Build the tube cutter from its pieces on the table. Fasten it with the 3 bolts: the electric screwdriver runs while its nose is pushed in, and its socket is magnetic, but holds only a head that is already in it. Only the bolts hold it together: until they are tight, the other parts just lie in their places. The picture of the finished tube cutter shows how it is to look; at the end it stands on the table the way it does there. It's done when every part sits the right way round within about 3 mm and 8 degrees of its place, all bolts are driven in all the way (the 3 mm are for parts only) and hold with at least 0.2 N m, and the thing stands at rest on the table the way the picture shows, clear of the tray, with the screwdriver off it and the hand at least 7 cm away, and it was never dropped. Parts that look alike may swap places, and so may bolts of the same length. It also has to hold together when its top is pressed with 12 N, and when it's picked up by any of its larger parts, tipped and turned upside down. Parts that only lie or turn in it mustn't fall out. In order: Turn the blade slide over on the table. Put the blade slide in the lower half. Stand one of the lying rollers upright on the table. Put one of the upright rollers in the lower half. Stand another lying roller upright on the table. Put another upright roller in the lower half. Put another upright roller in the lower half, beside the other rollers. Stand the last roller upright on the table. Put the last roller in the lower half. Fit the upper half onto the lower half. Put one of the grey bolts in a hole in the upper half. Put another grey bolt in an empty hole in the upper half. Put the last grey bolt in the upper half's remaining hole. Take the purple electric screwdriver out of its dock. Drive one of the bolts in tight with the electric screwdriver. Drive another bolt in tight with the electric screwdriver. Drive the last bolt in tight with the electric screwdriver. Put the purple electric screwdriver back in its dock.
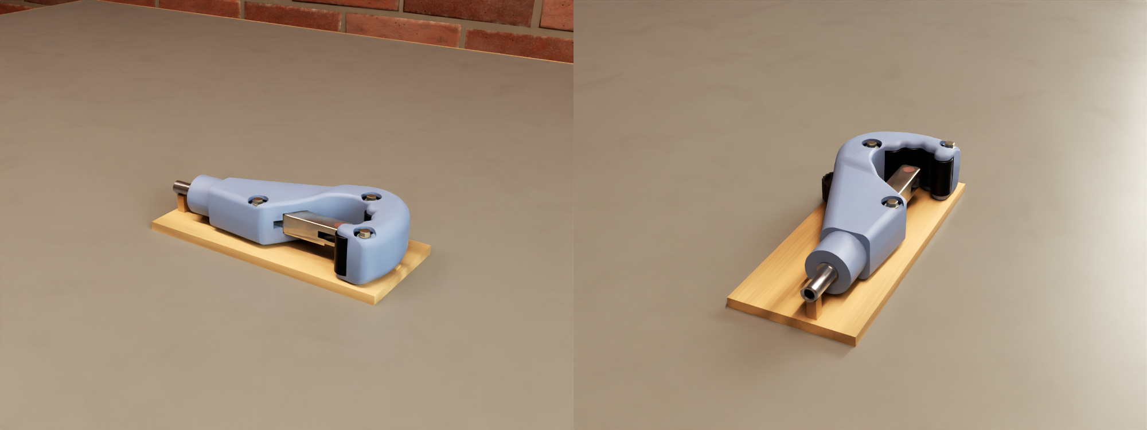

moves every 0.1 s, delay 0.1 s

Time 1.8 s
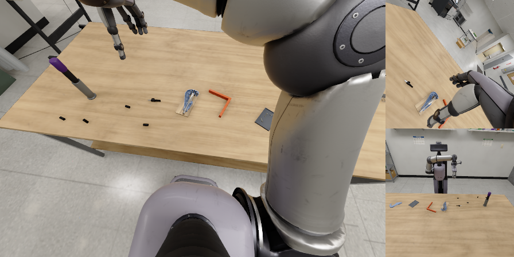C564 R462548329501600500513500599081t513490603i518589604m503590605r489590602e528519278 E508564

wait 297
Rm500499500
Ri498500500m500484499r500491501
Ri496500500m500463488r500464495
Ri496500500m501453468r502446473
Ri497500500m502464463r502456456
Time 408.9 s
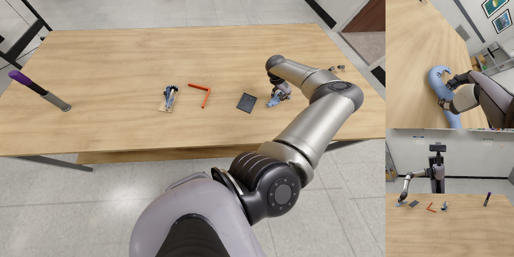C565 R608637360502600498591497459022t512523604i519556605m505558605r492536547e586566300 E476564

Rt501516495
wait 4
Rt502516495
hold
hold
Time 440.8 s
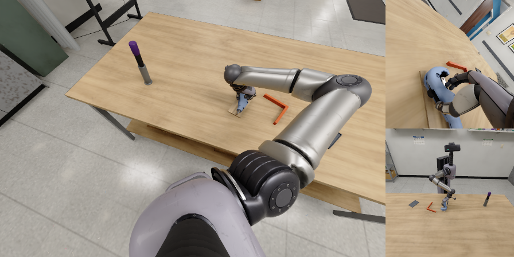C565 R562632356503600507600496504051t513508604i520571605m506573605r492535551e585561300 E476564

Rr500499504
Rr500499504
hold
hold
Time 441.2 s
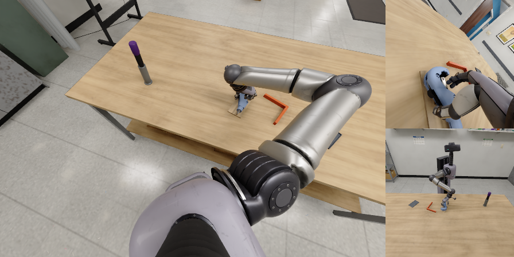C565 R562632356503600507600496504055t513506604i520572605m506573605r492534556e585561300 E476564

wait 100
R499498499
R500495499
R500491501500501499500t500507501i500495500m500495500
R501487507497502494500t500512501i500488500m500488500
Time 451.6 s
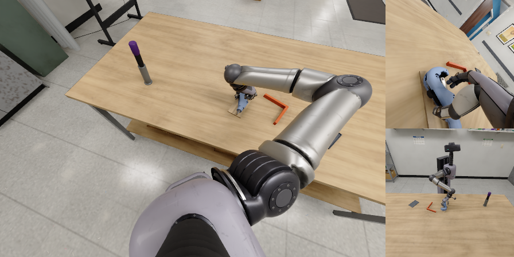C565 R562631356503600507600496504053t513507604i520572605m506572605r492534556e585561300 E476564

R501487512495502488500t500504500i500495500m500494500
R500494515494502486500t500510499i500496500m499496499r500500499
R499503514495502487500t501521495i499491498m499491497r500500497
R500509508497502492500t502532490i499485496m499486495
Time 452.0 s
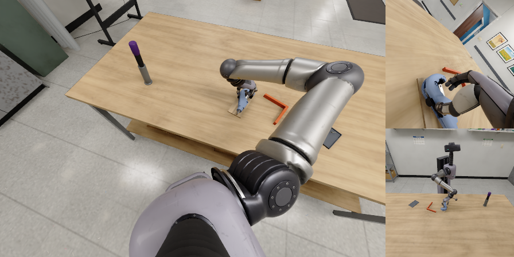C565 R563628360518598501598482502030t513521604i520562605m505563604r492534554e576556308 E476564

R500511503t503528490i499484497m500485496
R500510500t499486504i501504502m501503503r500500502
R500508500i501509503m501508504
R499508500t498474507i501511502
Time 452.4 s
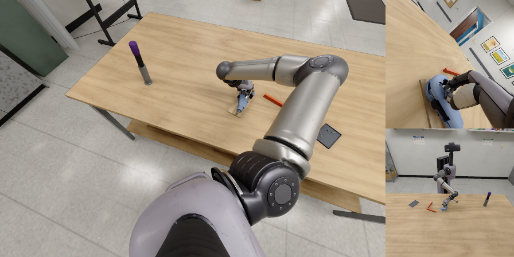C564 R564631362521598500598479501004t515541597i520557605m505557605r492534554e573556311 E476564

R498509500t497470507i500504500
Rt497465507i500501500
R497509501t497462508
R496509501t497457507i500499500
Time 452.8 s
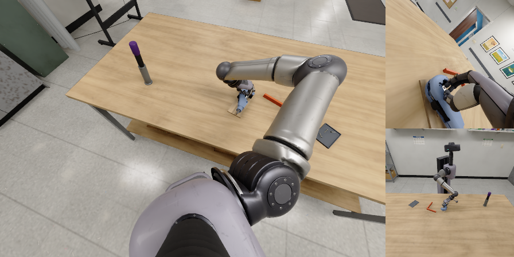C564 R564631362522598501598478500009t515540597i520561605m506560605r492534555e572556311 E476564

Rt497453507
R495510501t497451505
R497509500t498466502
R498503501t500497500
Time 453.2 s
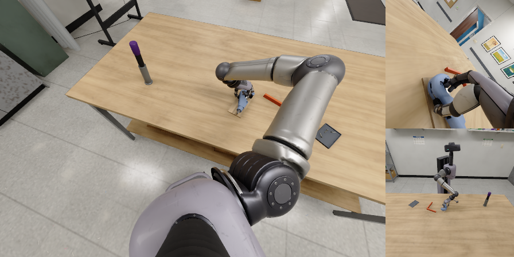C565 R563633361521598500598479501051t512497604i520561605m505560605r492534555e572557311 E476564

R496497499t500518501
R496496500t501520501
R495497501t501514500
hold
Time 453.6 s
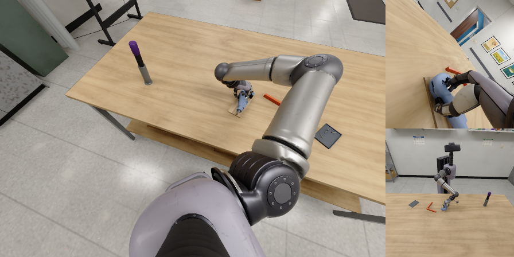C565 R561633362521598500598479501033t513516605i520562606m506561605r492534555e571556311 E476564

R496500500
R498501500
R499502499i500496500
R500501500m499499500
